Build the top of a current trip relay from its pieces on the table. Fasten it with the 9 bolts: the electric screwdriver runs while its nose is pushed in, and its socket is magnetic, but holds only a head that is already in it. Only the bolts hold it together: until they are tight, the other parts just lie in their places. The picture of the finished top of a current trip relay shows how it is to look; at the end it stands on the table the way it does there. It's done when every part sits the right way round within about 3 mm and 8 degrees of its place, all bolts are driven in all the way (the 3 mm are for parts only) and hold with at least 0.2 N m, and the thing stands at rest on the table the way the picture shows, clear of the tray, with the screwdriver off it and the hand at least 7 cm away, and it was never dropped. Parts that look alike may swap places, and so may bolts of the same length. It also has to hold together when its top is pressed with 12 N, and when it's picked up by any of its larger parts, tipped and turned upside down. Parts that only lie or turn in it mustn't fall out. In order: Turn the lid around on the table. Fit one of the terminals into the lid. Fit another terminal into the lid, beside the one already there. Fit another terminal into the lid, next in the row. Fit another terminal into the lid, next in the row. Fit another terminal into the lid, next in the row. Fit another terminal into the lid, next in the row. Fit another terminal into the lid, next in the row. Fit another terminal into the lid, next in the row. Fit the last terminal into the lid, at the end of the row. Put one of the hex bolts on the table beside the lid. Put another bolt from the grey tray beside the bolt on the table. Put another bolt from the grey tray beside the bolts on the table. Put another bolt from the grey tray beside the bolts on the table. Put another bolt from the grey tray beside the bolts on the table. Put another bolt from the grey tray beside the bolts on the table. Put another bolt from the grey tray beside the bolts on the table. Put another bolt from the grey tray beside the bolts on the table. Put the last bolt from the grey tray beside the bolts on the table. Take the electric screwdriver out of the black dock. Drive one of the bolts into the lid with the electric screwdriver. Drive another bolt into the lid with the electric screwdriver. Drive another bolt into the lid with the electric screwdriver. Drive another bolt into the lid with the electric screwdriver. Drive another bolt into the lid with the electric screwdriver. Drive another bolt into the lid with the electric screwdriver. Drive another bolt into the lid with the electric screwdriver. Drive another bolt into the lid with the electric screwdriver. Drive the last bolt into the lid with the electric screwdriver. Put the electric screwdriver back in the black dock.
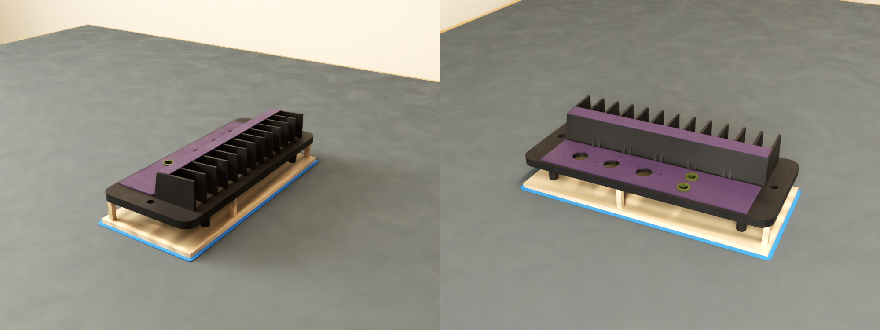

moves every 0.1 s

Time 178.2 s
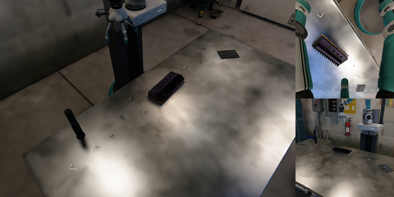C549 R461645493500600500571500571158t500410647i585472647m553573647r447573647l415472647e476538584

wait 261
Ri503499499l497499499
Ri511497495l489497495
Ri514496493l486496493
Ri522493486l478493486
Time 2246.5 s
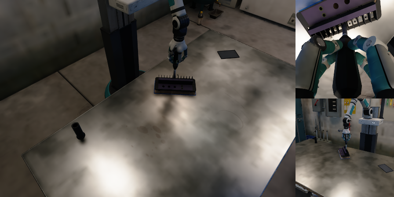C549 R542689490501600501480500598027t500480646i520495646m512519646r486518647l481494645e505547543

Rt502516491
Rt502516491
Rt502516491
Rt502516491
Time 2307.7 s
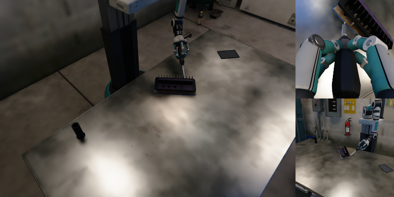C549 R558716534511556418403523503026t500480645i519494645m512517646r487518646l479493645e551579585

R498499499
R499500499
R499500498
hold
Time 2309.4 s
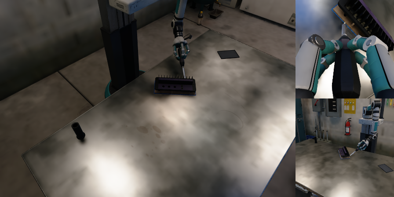C549 R558717532511556418403523503026t500480645i519494645m513517646r487518646l479494645e551580583

hold
hold
Rr527465460
hold
hold
hold
hold
hold
hold
Rt500523486l537518468
hold
hold
hold
hold
Ri463509471
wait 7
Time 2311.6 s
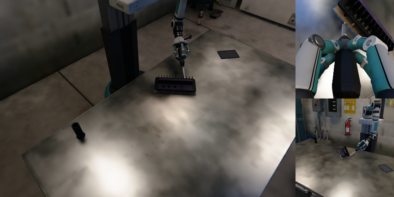C549 R558717532511556418403523503026t500480645i519494645m513517646r487518646l479494645e551580583

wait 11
Rr527465459
hold
hold
hold
R499499499
R500498500
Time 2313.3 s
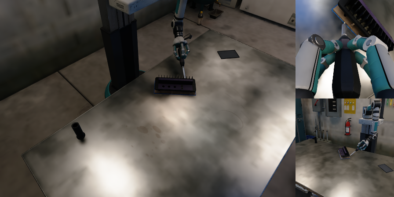C549 R559717532511556418403523503026t500480645i519494645m513517646r487518646l479494645e551580583

R500498501
R500498502
R499499502m467472465
R498499502
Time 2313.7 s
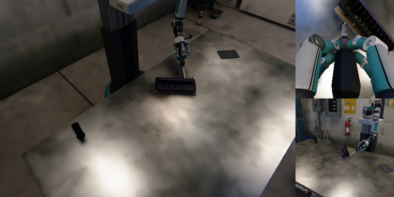C549 R559717533511556418403523503026t500480645i519494645m513517646r487518646l479494645e551580584

R497499502
Rl536518469
hold
hold
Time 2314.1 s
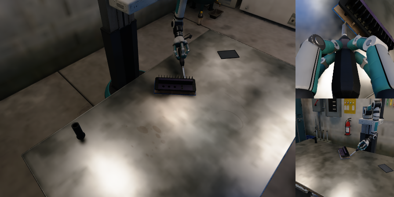C549 R559717533511556418403523503026t500480645i519494645m512517646r487518646l479494645e551580584

Ri464509471m468471465l537518468
hold
hold
hold
hold
Rr528465459
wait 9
Rt500523486
hold
hold
hold
hold
hold
hold
Rl536519468
hold
hold
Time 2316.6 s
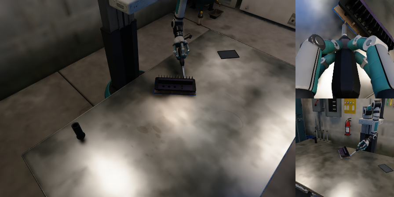C549 R559717533511556418403523503026t500480645i519494645m512517646r487518646l479494645e551580584

hold
hold
Ri464508472
hold
hold
hold
hold
hold
Rm467472466
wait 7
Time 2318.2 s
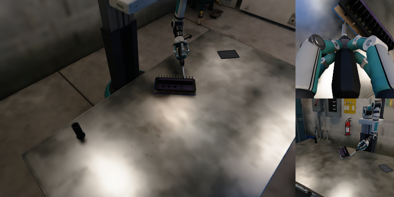C549 R559717533511556418403523503026t500480645i519494645m512517646r487518646l479494645e551580584

hold
hold
R499499499
hold
R499499499
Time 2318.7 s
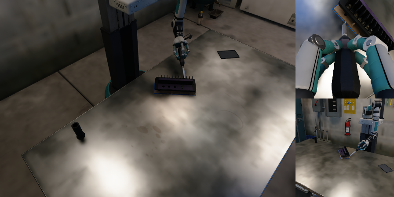C549 R559717533511556418403523503026t500480645i519494645m512517646r487518646l479494645e551580584

R499499499
R499499498
R499499498499501500500
R499500499498501500500
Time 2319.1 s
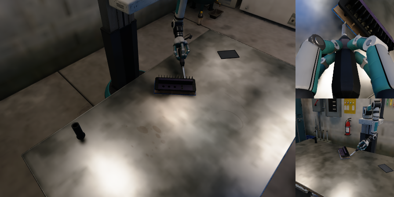C549 R559717532511556418403523503026t500480645i519494645m512517646r487518646l479494645e551580584

R499502500498500499500
R498503500498500499500l536518469
hold
R499501499499500500500
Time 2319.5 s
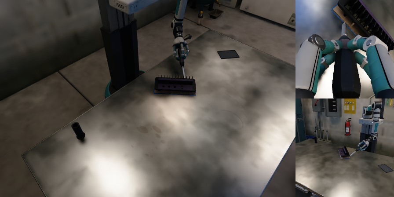C549 R558718533511554416403524503026t500480645i519494645m512517646r487518646l479494645e552583585

R499500499499500500500l537519468
R499499499498500500500
Rl536519469
R499498498
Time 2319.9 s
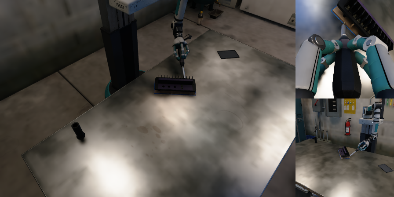C549 R559718533511552415403524503026t500480645i519494645m512517646r487518646l479494645e552584586

hold
R499497497l536518469
R500497497
R500497498m467471465
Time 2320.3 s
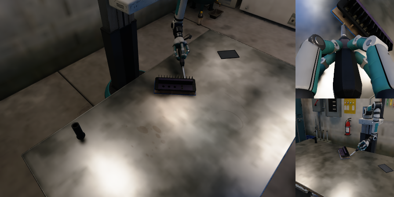C549 R559718532511552415403524503026t500480645i520494645m512517646r487518646l479494645e552583585

R499497498
R499496498
hold
hold
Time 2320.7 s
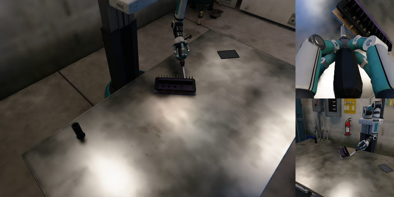C549 R559717532511553416403524503026t500480645i520494646m513517646r487518645l479493645e552582585

R499498499
Rm467472465l535518470
hold
hold
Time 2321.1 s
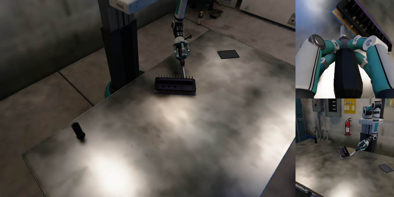C549 R559717532511553416403524503026t500480645i520494646m513517646r487518645l479494645e552582585

hold
hold
hold
hold
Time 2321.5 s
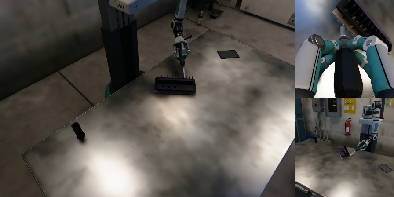C549 R559717532511553416403524503026t500480645i520494646m513517646r487518645l479494645e552582585

hold
hold
hold
hold
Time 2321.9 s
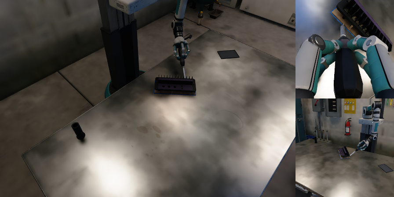C549 R559717532511553416403524503026t500480645i520494646m513517646r487518645l479494645e552582585

Rm467471465
Ri464509471
hold
hold
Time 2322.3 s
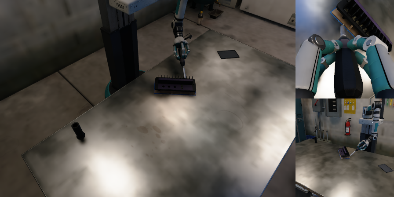C549 R559717532511553416403524503026t500480645i520494646m513517646r487518645l479494645e552582585

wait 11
Rl535518471
hold
hold
Rm467471464
hold
hold
hold
hold
hold
Ri463509471
Rr528466459
hold
hold
Rm467471465
hold
hold
hold
hold
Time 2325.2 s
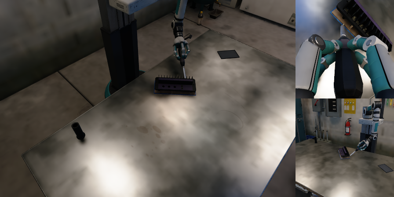C549 R559717532511552416403524503026t500480645i520494646m513517646r487518645l479494645e552582585

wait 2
R498498500
hold
Rl535519470
hold
